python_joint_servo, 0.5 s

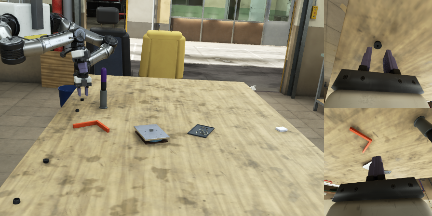R joints 76 43 -75 117 70 -95 -120, 499 -175 257, 24 0 -97, -16 99 -4, 0. L joints 69 31 -107 122 59 -77 52, 338 88 48, 0 0 -100, 71 70 0, 31. Torso joints 338. Base. Camera 1382 -1686 633, -28 91 -31, 95 31 6
right.servo_j([1.327, 0.756, -1.300, 2.040, 1.226, -1.659, -2.096])
right.gripper.move(0.000)
left.servo_j([1.209, 0.545, -1.872, 2.132, 1.033, -1.349, 0.903])
left.gripper.move(0.031)
torso.move(0.338)
base.move(0.000, 0.000, 0.000)

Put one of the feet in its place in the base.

right.servo_j([1.327, 0.756, -1.301, 2.040, 1.225, -1.660, -2.096])
left.servo_j([1.160, 0.536, -1.894, 2.080, 0.980, -1.313, 0.888])
